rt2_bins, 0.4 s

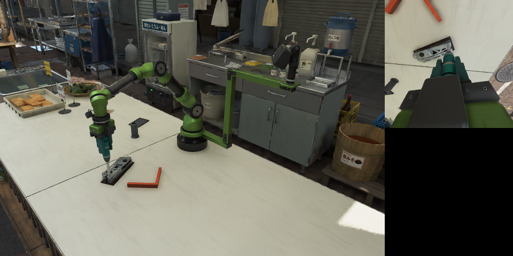R 503 -2 174, 1 0 -100, 95 31 1, 31. Camera 954 982 785, -62 -64 -45, -72 69 1

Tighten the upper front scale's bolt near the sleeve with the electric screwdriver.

0 128 128 124 128 128 128 255
